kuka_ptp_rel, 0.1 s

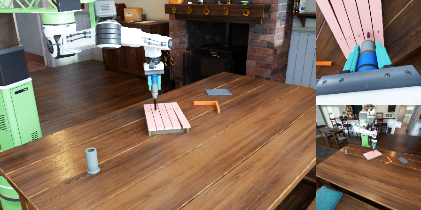R joints 25 103 -101 108 -82 75 139, 703 198 165, 1 0 -100, -85 -52 -1, 35. Torso joints 352. Base. Camera 1329 -1084 625, -40 84 -36, 91 42 -3

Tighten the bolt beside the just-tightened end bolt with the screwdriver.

GRIP(0.0)
